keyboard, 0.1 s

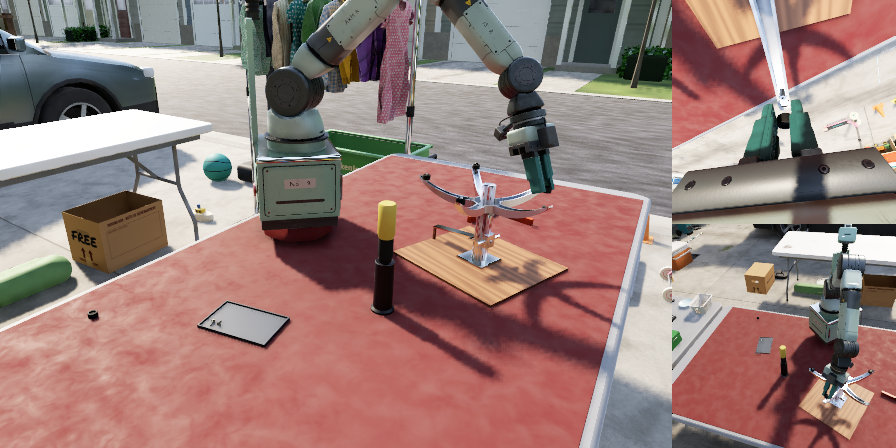R 426 316 938, 23 91 -36, 84 0 54, 18. Camera 548, 0 40 92, 100 -1 0

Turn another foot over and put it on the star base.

> f2 x4
